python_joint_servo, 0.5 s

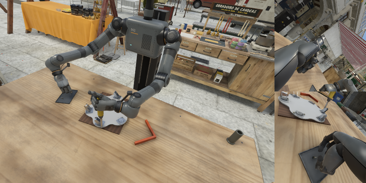R joints 22 39 -7 78 77 -82 -54, 568 -321 25, -12 10 -99, 50 87 3, 3, tips 18 33 107, 25 60 109, 6 44 75, -13 40 66. L joints 31 10 -1 73 105 -58 7, 657 3 230, -23 -97 11, -97 22 -13, 0, tips 69 -94 79, 24 -37 69, 6 -35 67, -12 -32 64. Torso joints 638. Camera 1036 405 690, -72 -30 -63, -46 88 11
right.servo_j([0.381, 0.685, -0.116, 1.362, 1.340, -1.424, -0.936])
right.gripper.move(0.003)
right.move_thumb(0.018, 0.033, 0.107)
right.move_index(0.025, 0.060, 0.109)
right.move_middle(0.006, 0.044, 0.075)
right.move_ring(-0.013, 0.040, 0.066)
left.servo_j([0.541, 0.171, -0.020, 1.272, 1.835, -1.007, 0.117])
left.gripper.move(0.000)
left.move_thumb(0.069, -0.094, 0.079)
left.move_index(0.024, -0.037, 0.069)
left.move_middle(0.006, -0.035, 0.067)
left.move_ring(-0.012, -0.032, 0.064)
torso.move(0.638)

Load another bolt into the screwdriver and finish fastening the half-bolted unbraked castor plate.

right.servo_j([0.429, 0.683, -0.146, 1.292, 1.366, -1.475, -1.040])
right.move_thumb(0.017, 0.032, 0.108)
left.servo_j([0.544, 0.163, -0.008, 1.242, 1.848, -1.017, 0.098])
left.move_thumb(0.067, -0.095, 0.079)
left.move_index(0.024, -0.038, 0.064)
left.move_middle(0.006, -0.038, 0.062)
left.move_ring(-0.012, -0.036, 0.059)
